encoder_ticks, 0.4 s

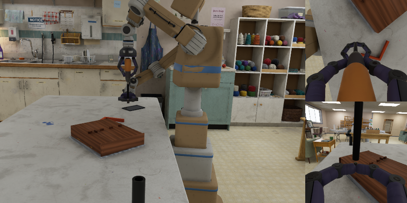R joints 49 6 -73 46 -39 52 110, 367 95 166, -18 98 0, 98 18 0, 0, tips 0 -8 130, 0 6 130. L joints 127 6 -113 99 -65 32 14, 368 92 314, 1 -2 -100, 99 17 0, 23, tips 0 19 145, 0 -20 145. Torso joints 544. Base. Camera 61 1543 506, 11 -97 -23, -99 -12 3
2600,2118,1214,2575,1605,2635,3296,0,0,-8,130,0,6,130,3496,2114,767,3173,1312,2415,2202,23,0,19,145,0,-20,145,544,0,0,2048

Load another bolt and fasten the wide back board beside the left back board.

2605,2095,1183,2517,1621,2675,3288,0,0,-6,129,0,2,128,3497,2114,767,3173,1311,2416,2201,8,0,-9,131,0,20,122,544,0,0,2048
